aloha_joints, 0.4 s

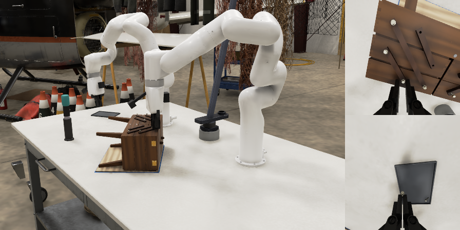R joints -17 19 -50 125 21 57 163, 250 -703 82, -3 22 -97, -90 -44 -7, 2. L joints 86 -19 -51 137 -18 57 -153, 386 117 183, 0 0 -100, -35 -94 0, 12. Camera 1191 1366 635, -56 -78 -27, -81 58 -2
[1.507, -0.339, -0.882, 2.394, -0.314, 0.992, -2.665, 0.14, -0.291, 0.329, -0.869, 2.188, 0.372, 0.993, 2.845, 0.02]

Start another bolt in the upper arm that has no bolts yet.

[1.441, -0.332, -0.780, 2.337, -0.269, 1.059, -2.292, 0.14, -0.306, 0.276, -0.815, 2.087, 0.346, 1.188, 2.650, 0.00]
